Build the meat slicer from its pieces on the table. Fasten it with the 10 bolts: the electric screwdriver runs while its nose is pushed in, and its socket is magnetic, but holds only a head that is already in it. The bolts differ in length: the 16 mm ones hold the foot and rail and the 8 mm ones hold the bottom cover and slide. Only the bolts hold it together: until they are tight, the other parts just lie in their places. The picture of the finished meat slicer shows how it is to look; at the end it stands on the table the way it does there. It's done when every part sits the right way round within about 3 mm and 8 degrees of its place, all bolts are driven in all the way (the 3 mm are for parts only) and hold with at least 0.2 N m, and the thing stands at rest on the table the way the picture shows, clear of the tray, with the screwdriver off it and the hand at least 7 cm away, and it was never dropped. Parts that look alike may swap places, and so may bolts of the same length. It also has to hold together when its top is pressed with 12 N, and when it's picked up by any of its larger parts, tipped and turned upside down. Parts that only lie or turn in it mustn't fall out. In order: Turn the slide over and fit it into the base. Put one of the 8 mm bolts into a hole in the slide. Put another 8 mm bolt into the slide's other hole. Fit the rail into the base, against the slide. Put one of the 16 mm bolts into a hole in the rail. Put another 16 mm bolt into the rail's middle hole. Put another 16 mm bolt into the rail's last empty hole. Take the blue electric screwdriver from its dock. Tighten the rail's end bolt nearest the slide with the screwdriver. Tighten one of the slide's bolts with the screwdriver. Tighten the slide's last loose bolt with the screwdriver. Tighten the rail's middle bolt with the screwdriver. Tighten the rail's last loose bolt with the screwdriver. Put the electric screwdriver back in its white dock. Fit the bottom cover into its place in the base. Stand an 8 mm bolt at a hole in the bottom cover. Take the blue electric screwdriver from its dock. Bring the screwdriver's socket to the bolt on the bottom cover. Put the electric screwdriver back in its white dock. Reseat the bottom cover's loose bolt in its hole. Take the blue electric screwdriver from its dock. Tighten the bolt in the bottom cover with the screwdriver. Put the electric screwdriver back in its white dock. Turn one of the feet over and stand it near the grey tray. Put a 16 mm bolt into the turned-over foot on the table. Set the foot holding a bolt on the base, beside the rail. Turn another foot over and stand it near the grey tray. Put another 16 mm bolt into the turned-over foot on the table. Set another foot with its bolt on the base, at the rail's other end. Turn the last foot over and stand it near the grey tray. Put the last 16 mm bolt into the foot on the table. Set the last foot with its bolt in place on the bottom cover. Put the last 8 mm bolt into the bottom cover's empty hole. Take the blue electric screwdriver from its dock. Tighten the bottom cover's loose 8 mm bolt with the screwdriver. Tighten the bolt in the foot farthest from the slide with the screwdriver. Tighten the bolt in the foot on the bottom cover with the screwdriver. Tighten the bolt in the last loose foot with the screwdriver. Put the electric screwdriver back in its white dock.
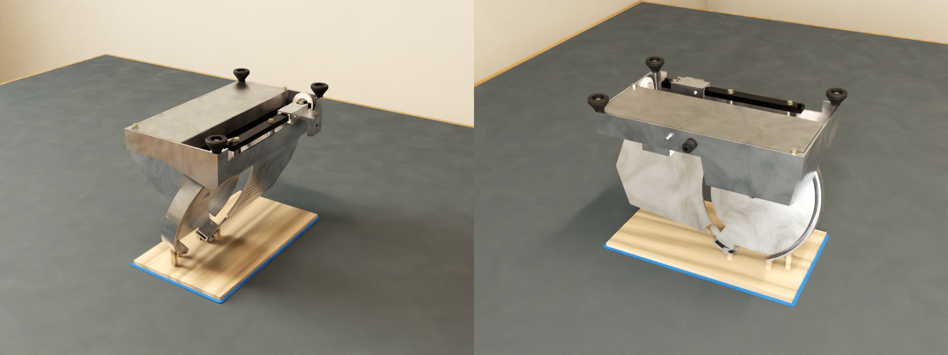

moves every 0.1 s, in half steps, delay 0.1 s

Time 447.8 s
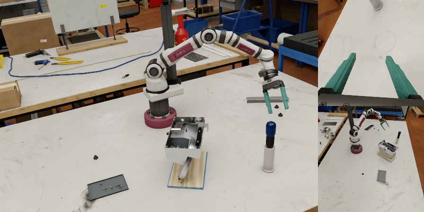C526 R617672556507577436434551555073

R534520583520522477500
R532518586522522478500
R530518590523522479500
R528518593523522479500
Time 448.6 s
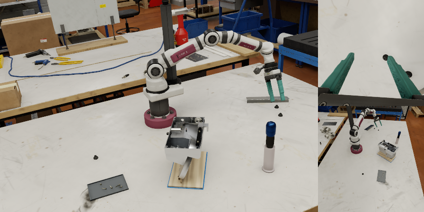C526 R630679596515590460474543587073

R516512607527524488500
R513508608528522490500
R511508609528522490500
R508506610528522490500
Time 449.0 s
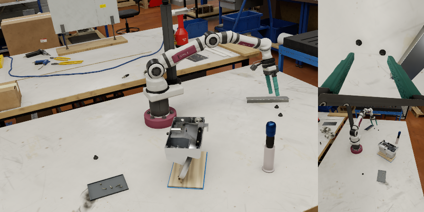C526 R633681619517595475493526596073

R506506609529522493500
R502510599525518496500
R498516586522516498500
R500524562517512498500
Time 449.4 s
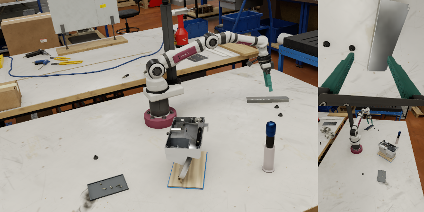C526 R633684643518598491511507599073

R501530539512506500500
R501526519505502498500
R500522504
R500512500
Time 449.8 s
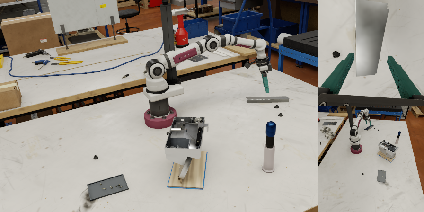C526 R633690648519598496514502599073

hold
hold
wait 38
R500502500
R501506498
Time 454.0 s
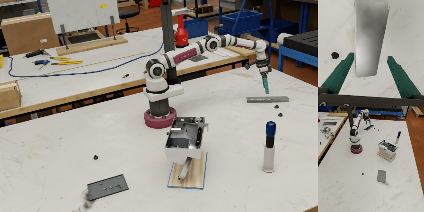C526 R633690648519598496514502599073

R503514499
R506522501
R505530503
R504530502
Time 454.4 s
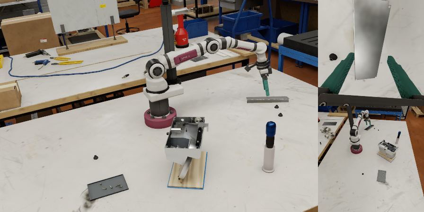C526 R634695649518598496514502599073

R504524502
R504514502
R500512500
R501508498
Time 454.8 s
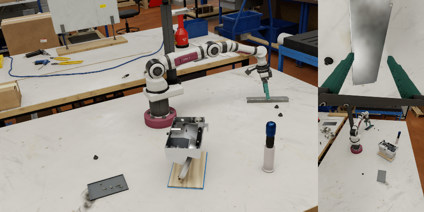C526 R634698649518598496514502599073

R500508496
R499508493
R499508490502502501500
R498508487
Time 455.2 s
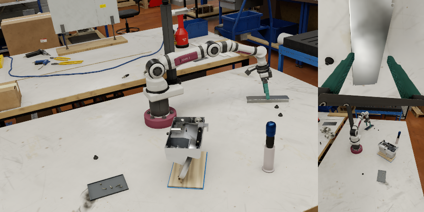C526 R634698648519598495514502599073

R497508489
R497510489
R497510489
R498508487
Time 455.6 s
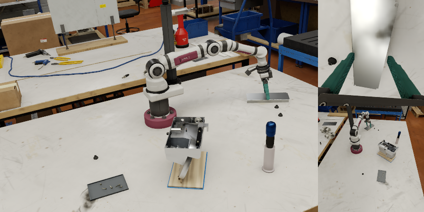C526 R634698646519598495515502599073

R497508489
R498508492
hold
hold
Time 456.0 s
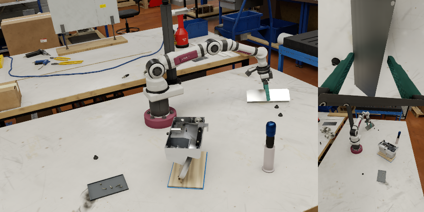C526 R634698644518598495515502599074

R500506500503500499490
hold
hold
hold
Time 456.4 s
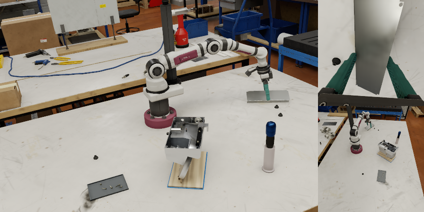C526 R634698644519598495515502599064

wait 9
R498508499
R497508496
R497508494502500501500
R498508492
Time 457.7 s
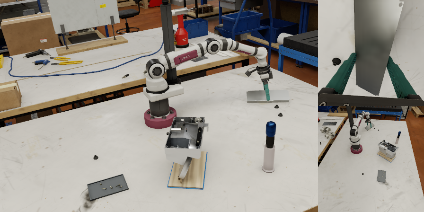C526 R634698643519598495515502599064

R498506492
R498504492
R498502492
R499502493
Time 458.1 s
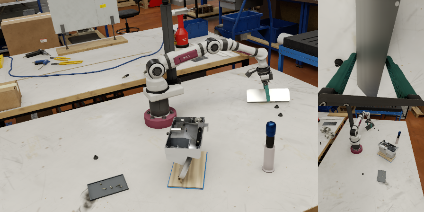C526 R633699642518598496515501599064

R500504496500500500509
R500506500
R499506502
R500506504
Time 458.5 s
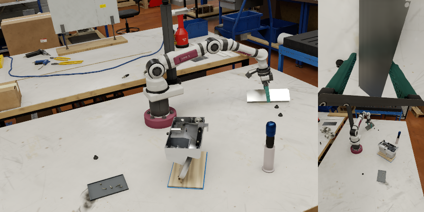C526 R633700641518598496515501599072

R501506507
R502506508
R503506506
R503504506
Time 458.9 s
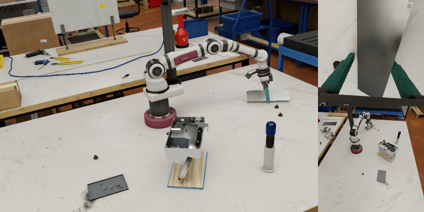C526 R633701643518598496515501599073

R501504507
R501502510
R501500510
R501498510
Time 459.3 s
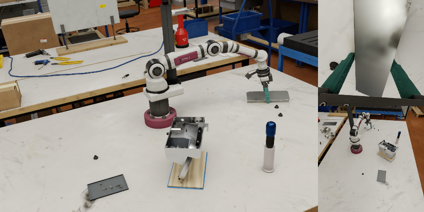C526 R634702644518598496515501599073

R501500507
hold
R501500503
R501500503500500500493
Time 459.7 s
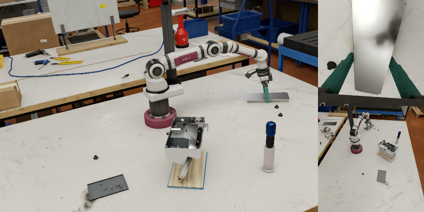C526 R634702645518598496515501599073

R500500500
hold
hold
hold
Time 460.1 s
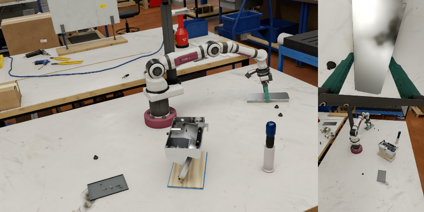C526 R634702646518598496515501599072

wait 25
R500498500
R500494500
R500482500
R498470499
R492460489499500502500
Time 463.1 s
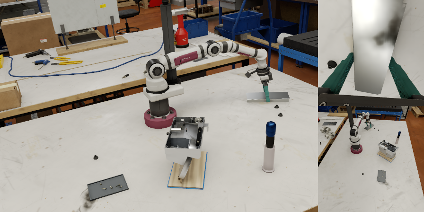C526 R634699645518598496515501599072

R485454478500500504500
R474452460500500509500
R463454443498500512500
R456458430498500512500
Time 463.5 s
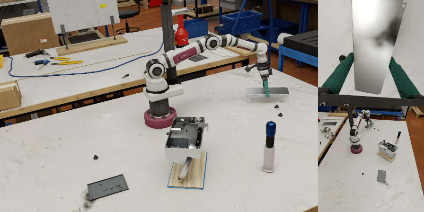C526 R631691641516599496515502599072

R450460422498500512500
R449460419498502512500
R451460418499502511500
R451460418500500509500
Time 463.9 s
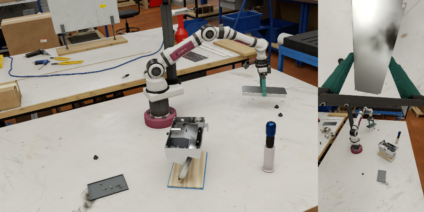C526 R620681623508600495515503599072

R451460418498500508500
R453458419499502506500
R453458419502502505500
R451460418
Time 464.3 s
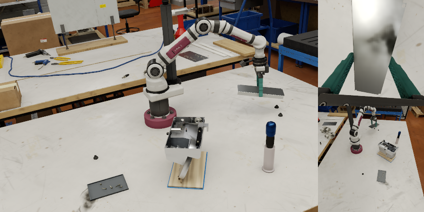C526 R610672605504600496515503599072

R450462417
R450462417501500503500
R450464417
R449466419500502500500
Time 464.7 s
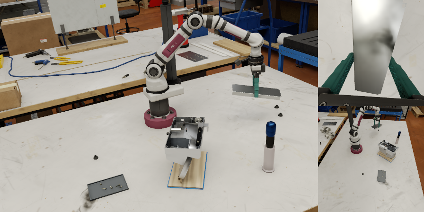C526 R599664588503600498515502599072

R448468421
R444470419500500500500
R443472418501500498500
R442474420
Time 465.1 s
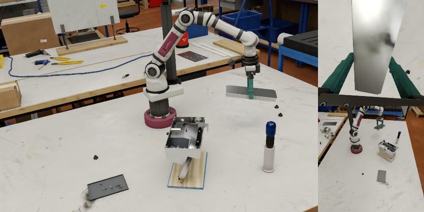C526 R588657571505600499516500599072

R441478421498502499500
R439480420496502498500
R436482421497500496500
R433484422
